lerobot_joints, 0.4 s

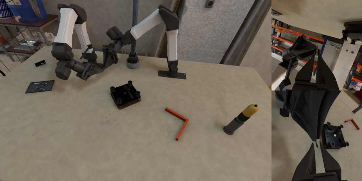R joints 3 5 121 69 40 32, 251 -144 124, -20 76 -62, 64 58 50, 18. L joints 85 12 115 -4 149 35, 231 -128 131, 89 -36 -29, 34 93 -10, 10. Camera 841 160 618, -68 -11 -73, -17 99 1
{"right_j1.pos": 3.0, "right_j2.pos": 4.6, "right_j3.pos": 120.9, "right_j4.pos": 68.6, "right_j5.pos": 39.6, "right_j6.pos": 32.0, "right_grip.pos": 24, "left_j1.pos": 84.9, "left_j2.pos": 12.2, "left_j3.pos": 115.0, "left_j4.pos": -3.9, "left_j5.pos": 148.7, "left_j6.pos": 35.3, "left_grip.pos": 14}

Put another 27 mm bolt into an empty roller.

{"right_j1.pos": 2.8, "right_j2.pos": 4.9, "right_j3.pos": 120.6, "right_j4.pos": 69.4, "right_j5.pos": 39.6, "right_j6.pos": 30.6, "right_grip.pos": 23, "left_j1.pos": 84.9, "left_j2.pos": 12.3, "left_j3.pos": 115.0, "left_j4.pos": -2.8, "left_j5.pos": 148.5, "left_j6.pos": 35.2, "left_grip.pos": 1}
